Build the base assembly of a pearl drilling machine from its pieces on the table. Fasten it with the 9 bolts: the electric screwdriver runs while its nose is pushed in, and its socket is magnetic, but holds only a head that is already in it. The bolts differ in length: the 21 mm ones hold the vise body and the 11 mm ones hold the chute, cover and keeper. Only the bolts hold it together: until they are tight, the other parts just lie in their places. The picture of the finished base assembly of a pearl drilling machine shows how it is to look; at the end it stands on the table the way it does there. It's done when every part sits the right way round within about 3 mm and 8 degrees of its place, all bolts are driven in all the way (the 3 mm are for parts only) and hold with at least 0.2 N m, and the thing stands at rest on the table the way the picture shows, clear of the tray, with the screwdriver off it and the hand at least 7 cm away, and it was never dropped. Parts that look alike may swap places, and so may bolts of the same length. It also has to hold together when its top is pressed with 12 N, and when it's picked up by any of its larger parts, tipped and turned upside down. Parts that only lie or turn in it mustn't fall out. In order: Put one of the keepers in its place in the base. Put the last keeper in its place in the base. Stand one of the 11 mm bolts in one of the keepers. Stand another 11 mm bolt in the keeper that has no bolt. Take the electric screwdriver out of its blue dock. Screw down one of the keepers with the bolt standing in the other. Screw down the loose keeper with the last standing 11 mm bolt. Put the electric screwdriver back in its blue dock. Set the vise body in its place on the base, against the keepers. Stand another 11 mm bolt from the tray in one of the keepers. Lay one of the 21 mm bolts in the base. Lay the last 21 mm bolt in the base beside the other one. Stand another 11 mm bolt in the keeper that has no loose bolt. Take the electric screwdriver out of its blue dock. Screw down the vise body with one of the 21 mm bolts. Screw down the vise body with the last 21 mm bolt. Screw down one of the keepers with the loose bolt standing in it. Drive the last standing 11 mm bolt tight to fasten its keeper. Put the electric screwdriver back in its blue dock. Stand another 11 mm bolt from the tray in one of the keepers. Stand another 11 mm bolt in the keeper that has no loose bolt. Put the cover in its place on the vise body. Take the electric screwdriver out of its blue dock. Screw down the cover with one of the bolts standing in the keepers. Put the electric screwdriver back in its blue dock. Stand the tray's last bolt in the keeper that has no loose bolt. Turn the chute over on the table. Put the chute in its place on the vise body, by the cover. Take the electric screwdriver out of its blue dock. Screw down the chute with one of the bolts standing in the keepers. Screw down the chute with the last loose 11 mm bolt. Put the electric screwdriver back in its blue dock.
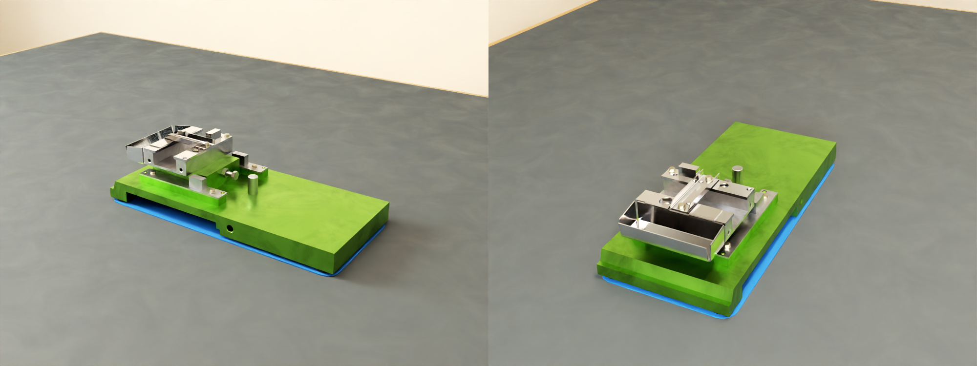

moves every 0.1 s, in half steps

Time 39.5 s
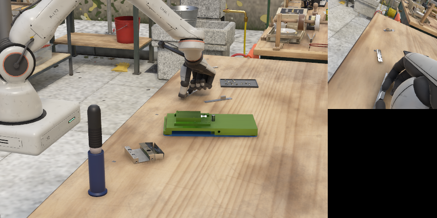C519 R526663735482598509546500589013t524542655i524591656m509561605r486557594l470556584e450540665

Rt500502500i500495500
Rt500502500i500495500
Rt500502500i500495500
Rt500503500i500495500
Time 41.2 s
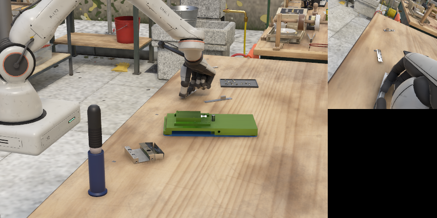C519 R526663735482598509546500589003t524548654i526582656m509562591r486558581l469558574e450540665

Rm500502498r499502498l500501498
hold
R498494499m500501499r499502499
R498478499r500502499
R500464500
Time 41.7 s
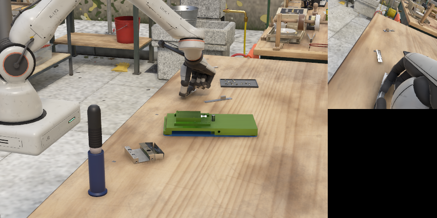C519 R526662735482598509546500589004t524548654i526582656m509564589r486560580l469559572e449539665

R500460500
R498470499
R496484498
hold
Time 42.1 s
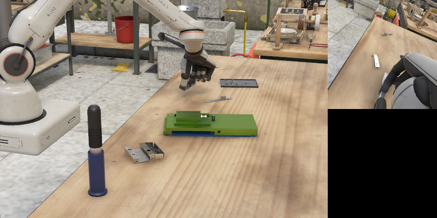C519 R526655735482598509546500589004t524548654i526582656m509564589r486561579l469559572e447537664

hold
hold
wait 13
R499490493
R500466480502498496500
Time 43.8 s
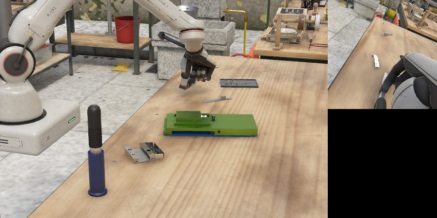C519 R526655735482598509546500589004t524548654i526582656m509564589r486561579l469559572e447537664

R502446464503490493500
R508448451500478494500
R510462446498468495500
R509476447497462497500
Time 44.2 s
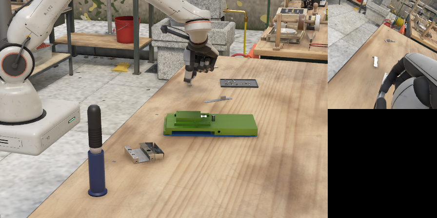C519 R528645724487599507530497595004t524548654i526582656m509564589r486561579l469559572e445534659

R508484451499462497500
R506490455499462497500
R507490457497464497500
R506490459497464497500
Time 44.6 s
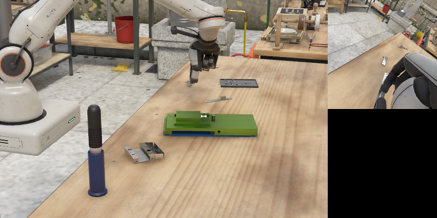C519 R530642714489599502502498600004t524548654i526582656m509564589r486561579l469559572e450537656

R504492460496462498500
R503492462496462498500
R503494467497464497500
R503494467497462497500
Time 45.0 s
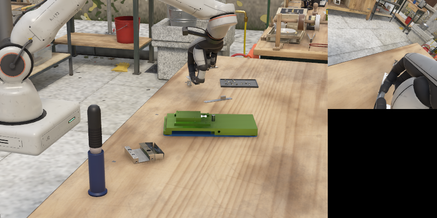C519 R531641706492600498474500597004t524548654i526582656m509564589r486561579l469559572e455542656

R502496468496464498500
R502496470496464498500
R501496472497462497500
R501496472496464498500
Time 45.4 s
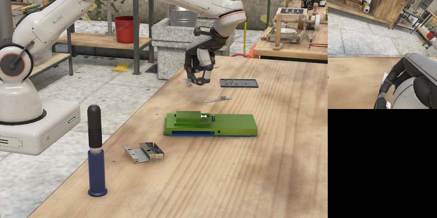C519 R532640699496600494448503585004t524548654i526582656m509564589r486561579l469559572e459547656

R499496471494464498500
R497496471494464498500t502506498
R496496472494464500500
R496496472495462502500
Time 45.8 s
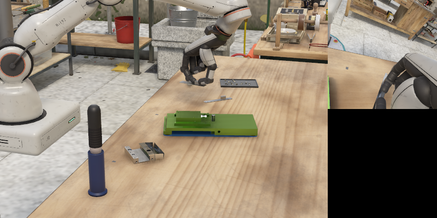C519 R533639693500600491427506568004t525548654i526582656m509564589r486561579l469559572e462551657

R494498474495462502500
R494498474495464502500
R495500476493464501500
R495500476492464503500
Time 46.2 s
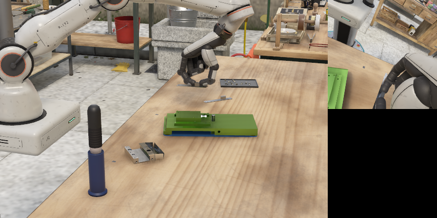C519 R532639687502599488411508544004t525548654i526582656m509564589r486561579l469559572e464555660

R492502477493464506500
R490504476493464506500
R489506476492464508500
R487506473492466510500
